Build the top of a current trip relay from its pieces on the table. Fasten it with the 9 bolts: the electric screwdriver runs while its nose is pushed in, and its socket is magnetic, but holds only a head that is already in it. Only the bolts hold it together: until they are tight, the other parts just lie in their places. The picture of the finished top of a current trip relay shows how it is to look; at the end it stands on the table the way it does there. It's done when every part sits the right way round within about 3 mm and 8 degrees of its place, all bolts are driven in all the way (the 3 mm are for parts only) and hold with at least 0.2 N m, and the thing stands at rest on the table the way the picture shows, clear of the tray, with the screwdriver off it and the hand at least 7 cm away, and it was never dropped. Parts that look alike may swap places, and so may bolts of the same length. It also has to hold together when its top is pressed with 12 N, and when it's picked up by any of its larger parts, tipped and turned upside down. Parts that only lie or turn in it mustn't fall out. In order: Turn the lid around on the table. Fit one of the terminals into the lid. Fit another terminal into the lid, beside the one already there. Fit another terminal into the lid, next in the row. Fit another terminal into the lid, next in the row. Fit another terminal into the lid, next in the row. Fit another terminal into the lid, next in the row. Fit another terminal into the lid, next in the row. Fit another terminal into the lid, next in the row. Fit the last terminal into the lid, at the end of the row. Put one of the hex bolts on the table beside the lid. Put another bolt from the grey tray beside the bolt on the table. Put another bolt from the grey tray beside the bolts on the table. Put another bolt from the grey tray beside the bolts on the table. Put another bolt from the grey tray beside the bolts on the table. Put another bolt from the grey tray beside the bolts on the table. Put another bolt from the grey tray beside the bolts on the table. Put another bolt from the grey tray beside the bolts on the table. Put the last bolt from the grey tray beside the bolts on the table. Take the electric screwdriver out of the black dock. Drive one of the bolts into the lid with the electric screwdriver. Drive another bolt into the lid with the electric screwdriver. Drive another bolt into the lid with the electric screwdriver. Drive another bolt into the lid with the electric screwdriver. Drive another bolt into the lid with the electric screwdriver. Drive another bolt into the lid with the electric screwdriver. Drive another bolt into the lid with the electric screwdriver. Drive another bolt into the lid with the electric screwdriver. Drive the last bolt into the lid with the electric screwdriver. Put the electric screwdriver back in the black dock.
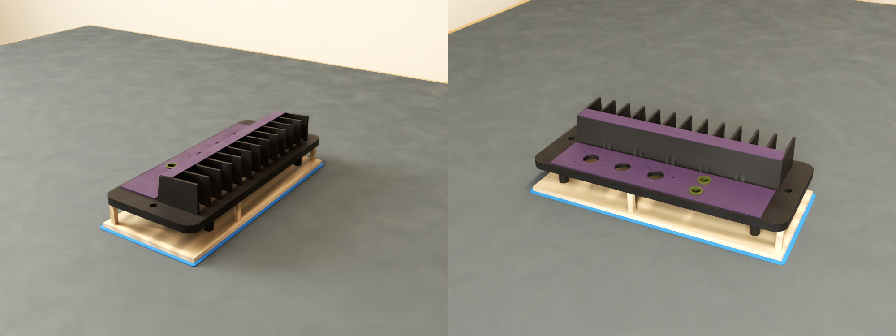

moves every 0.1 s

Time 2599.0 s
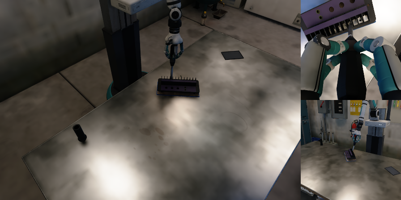C549 R533690503499597475480524595027t500480644i519496644m511519645r486518645l478494645e504538553

R497497487508500499500t497521487r526468467l535520468
R498496487508500499500t497521487
R498496485508499499500t497521487
R498496484509499499500t497521486
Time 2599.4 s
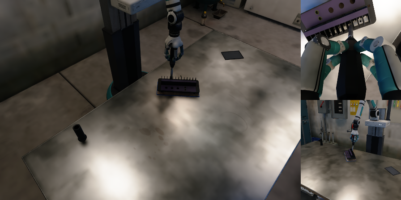C549 R533690496501599488480512597027t500480644i519496644m511519645r486518645l478494645e501540549

R498497483509500499500t497521486
R499497483509500499500t497521487
R498498486507500499500t497521486
R498498490505500499500t497521486
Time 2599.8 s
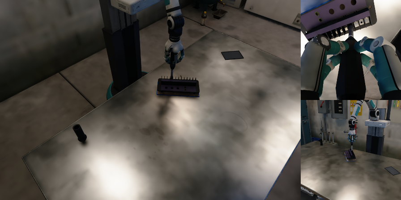C549 R533689491502600499480501598027t500480644i519496644m511519645r486518645l478494645e500544543

Rt497521486
Rt497521486
R499498502t497521486
R499498503t497521486r526468466
